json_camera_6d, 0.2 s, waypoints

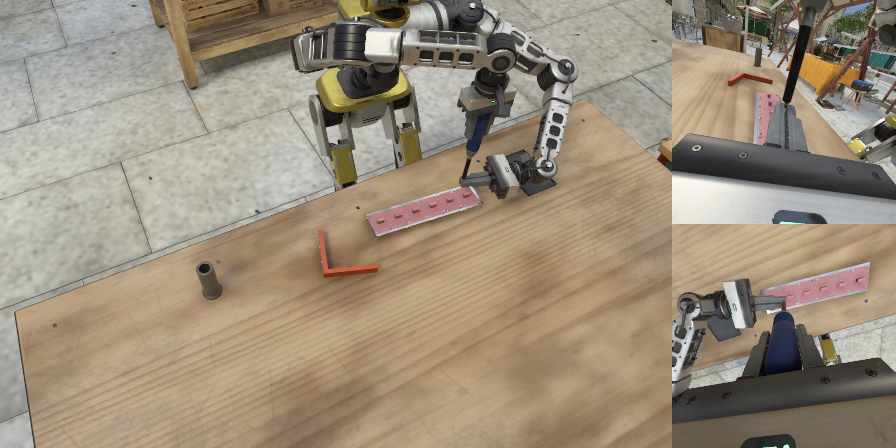R 323 -213 1223, 0 60 80, -94 28 -21, 32. L 329 -108 1364, -98 15 -11, -18 -79 59, 2. Base. Camera 1876, 0 -60 -80
{"right": {"position": [0.323, -0.213, 1.223], "rotation": [0.348, 0.752, -0.560, -0.938, 0.277, -0.211], "gripper": 0.032}, "left": {"position": [0.329, -0.108, 1.364], "rotation": [-0.002, -0.599, -0.801, -0.184, -0.787, 0.589], "gripper": 0.002}, "base": [0.000, 0.000, 0.000]}

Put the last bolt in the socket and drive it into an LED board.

{"right": {"position": [0.322, -0.211, 1.225], "rotation": [0.348, 0.752, -0.560, -0.937, 0.276, -0.212], "gripper": 0.000}, "left": {"position": [0.330, -0.112, 1.359], "rotation": [0.006, -0.602, -0.798, -0.183, -0.786, 0.591], "gripper": 0.004}, "base": [0.000, 0.000, 0.000]}
